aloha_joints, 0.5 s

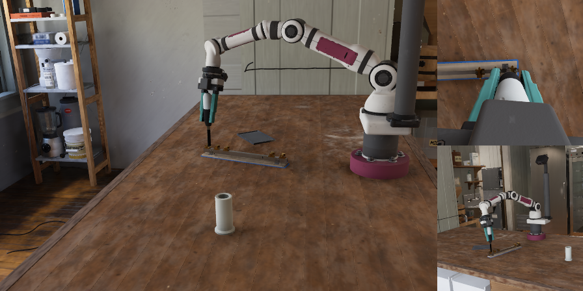R joints 15 59 48 -9 85 -110, 557 -82 134, 11 24 -96, 91 -41 0, 30. Camera 206 1356 516, 20 -93 -31, -98 -20 -4
[0.259, 1.026, 0.836, -0.154, 1.481, -1.922, 0.38]

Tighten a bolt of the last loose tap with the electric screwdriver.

[0.258, 1.023, 0.842, -0.159, 1.477, -1.919, 0.00]
